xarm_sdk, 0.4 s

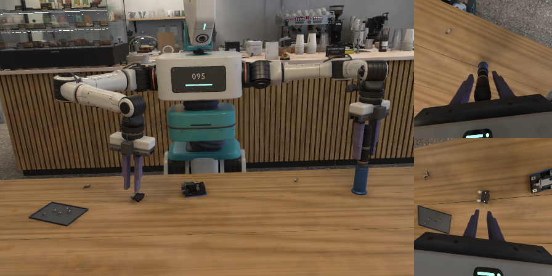R 455 -207 71, 0 -12 -99, 23 97 -11, 23. L 393 529 138, 0 -1 -100, -50 86 0, 56. Base. Camera 1406 72 552, -94 -4 -33, -3 100 -4
right.set_servo_cartesian([454.5, -206.8, 70.6, -173.6, 1.6, 167.0])
right.set_gripper_position(155)
left.set_servo_cartesian([392.6, 528.6, 137.5, -179.7, -0.2, -149.8])
left.set_gripper_position(372)
base.move(0.0, 0.0, 0.0)

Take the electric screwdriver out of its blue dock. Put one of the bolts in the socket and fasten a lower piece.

right.set_servo_cartesian([480.1, -295.5, 62.5, -176.2, 1.8, 156.0])
right.set_gripper_position(75)
left.set_servo_cartesian([392.7, 528.5, 137.6, -179.8, -0.2, -149.8])
